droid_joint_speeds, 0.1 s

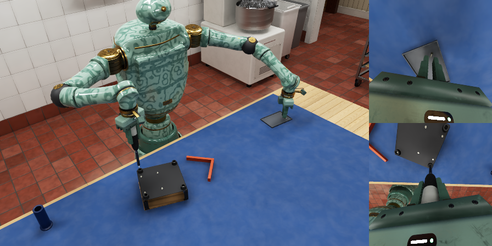R joints 92 66 -74 108 134 -125 -110, 458 -351 255, 0 0 -100, 26 -96 0, 30. L joints 85 53 -106 52 122 -75 -112, 536 510 30, 0 -1 -100, 75 -66 0, 11. Torso joints 301. Base. Camera 1365 -722 1008, -67 46 -59, 59 81 -5

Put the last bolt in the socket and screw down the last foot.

[-0.15, 0.00, 0.02, 0.02, -0.18, 0.15, -0.09, 1.00, -0.09, -0.05, 0.03, -0.09, -0.01, 0.07, -0.06, 0.90, 0.000, 0.000, 0.000, 0.00]
